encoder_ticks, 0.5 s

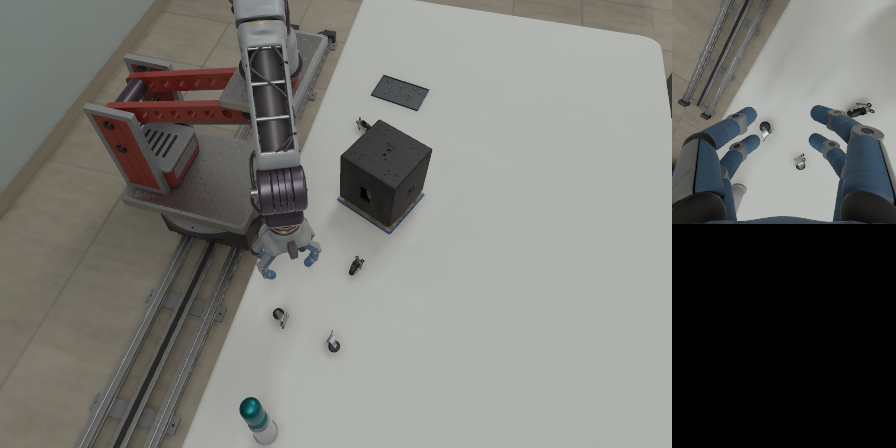R joints 65 41 86 -3 56 -102, 550 -569 126, -6 2 -100, 78 63 -3, 60, tips 18 -38 147, 18 38 147, -18 38 146, -18 -38 147. Torso joints 355. Base. Camera 780 -999 1001, -15 52 -84, 96 28 0
2791,2514,3024,2015,2684,885,60,18,-38,147,18,38,147,-18,38,146,-18,-38,147,355,0,0,2048

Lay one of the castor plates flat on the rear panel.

2831,2620,2922,2014,2669,478,59,18,-37,147,18,38,147,-18,38,146,-18,-38,147,355,0,0,2048
